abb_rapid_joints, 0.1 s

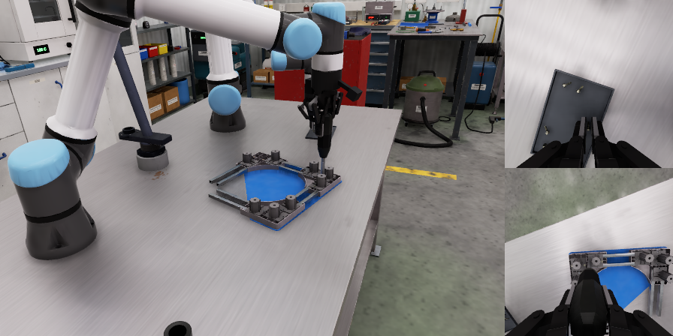R joints 31 27 81 108 89 51, 561 39 945, -1 1 -100, -34 -94 -1, 34. L joints -28 -2 143 141 87 -94, 422 446 803, 3 -5 -100, -91 -40 -1, 7. Camera 791 -895 1283, -39 81 -43, 91 41 -4
T_ROB_R: MoveAbsJ [30.8,26.6,80.9,107.8,89.0,50.6], vmax, fine, tool0;
T_ROB_R: g_MoveTo 34.0;
T_ROB_L: MoveAbsJ [-27.7,-2.1,143.0,140.6,87.0,-93.9], vmax, fine, tool0;
T_ROB_L: g_MoveTo 7.0;

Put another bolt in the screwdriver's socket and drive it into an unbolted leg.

T_ROB_R: MoveAbsJ [30.8,26.6,81.2,108.2,89.2,50.6], vmax, fine, tool0;
T_ROB_R: g_MoveTo 24.6;
T_ROB_L: g_MoveTo 8.5;
